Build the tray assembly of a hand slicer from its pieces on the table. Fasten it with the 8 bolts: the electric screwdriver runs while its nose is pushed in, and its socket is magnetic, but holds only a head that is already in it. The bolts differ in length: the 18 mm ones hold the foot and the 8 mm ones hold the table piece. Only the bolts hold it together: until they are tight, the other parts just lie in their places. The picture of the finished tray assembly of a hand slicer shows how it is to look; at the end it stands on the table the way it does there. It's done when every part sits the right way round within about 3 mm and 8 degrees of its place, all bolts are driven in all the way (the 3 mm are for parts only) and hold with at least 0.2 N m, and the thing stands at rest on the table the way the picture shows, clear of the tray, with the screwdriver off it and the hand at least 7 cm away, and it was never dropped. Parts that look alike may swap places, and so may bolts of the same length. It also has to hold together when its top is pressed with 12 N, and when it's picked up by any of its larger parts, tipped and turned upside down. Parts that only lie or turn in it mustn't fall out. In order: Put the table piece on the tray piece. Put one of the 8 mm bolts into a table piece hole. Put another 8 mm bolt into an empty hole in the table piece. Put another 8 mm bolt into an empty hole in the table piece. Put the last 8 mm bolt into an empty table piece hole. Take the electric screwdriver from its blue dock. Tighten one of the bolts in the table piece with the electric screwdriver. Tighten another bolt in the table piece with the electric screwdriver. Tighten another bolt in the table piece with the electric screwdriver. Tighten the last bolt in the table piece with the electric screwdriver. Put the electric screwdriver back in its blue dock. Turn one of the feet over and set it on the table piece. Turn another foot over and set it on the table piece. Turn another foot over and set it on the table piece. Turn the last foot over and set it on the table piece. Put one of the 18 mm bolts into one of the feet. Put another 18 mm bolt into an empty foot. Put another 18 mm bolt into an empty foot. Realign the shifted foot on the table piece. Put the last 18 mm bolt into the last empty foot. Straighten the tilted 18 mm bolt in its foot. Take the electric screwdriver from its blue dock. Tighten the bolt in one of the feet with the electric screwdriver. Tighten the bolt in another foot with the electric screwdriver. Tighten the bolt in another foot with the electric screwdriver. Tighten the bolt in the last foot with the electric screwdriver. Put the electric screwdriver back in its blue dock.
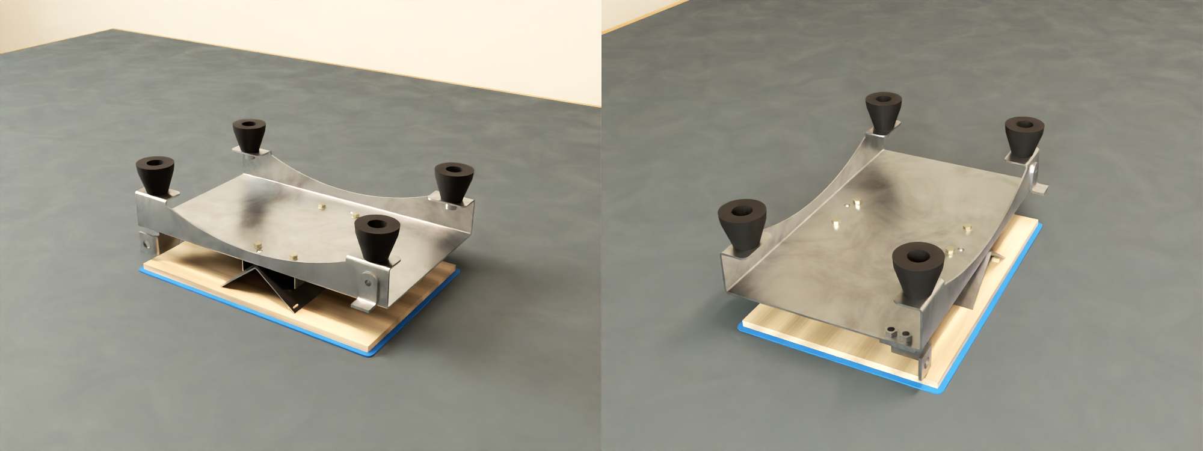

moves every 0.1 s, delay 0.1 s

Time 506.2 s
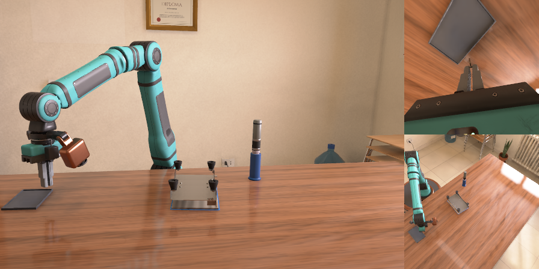C512 R389587484503600498548501587006

R568487522490495482500
R568489522491495482500
R568490522491495482500
R567489523492495482500
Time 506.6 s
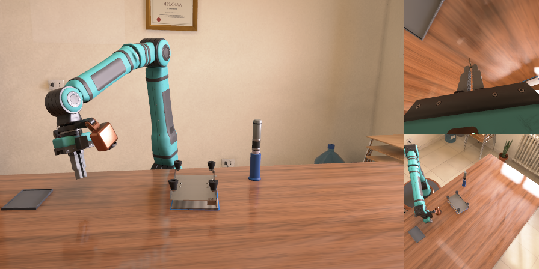C512 R412583492523596487543501590006

R567487524492495482500
R566487523492495482500
R565488523492495482500
R563487522492495481500
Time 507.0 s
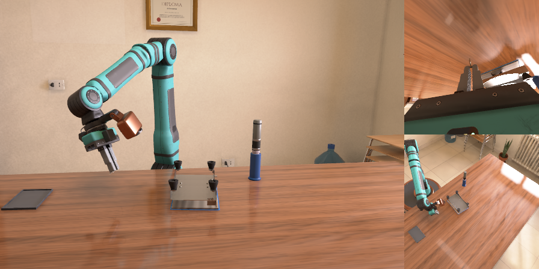C512 R433580499541589481539501592006

R563485522492495481500
R564485522493495481500
R565485522493495481500
R566486522493495481500
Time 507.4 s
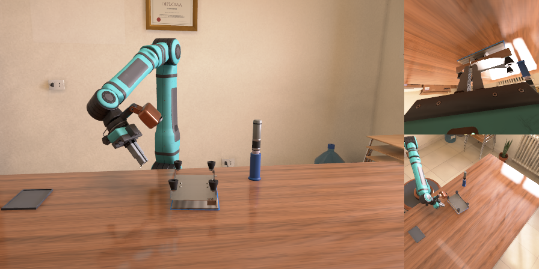C512 R455576507560576477534502594006

R566486523493495481500
R565486525494495481500
R565486527494494481500
R565487527494494481500
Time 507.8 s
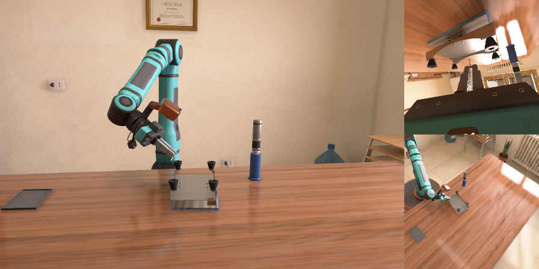C512 R481571516579557475528503596006

R563488525495495482500
R556491520496495483500
R545496516497496486500
R530505511497497490500
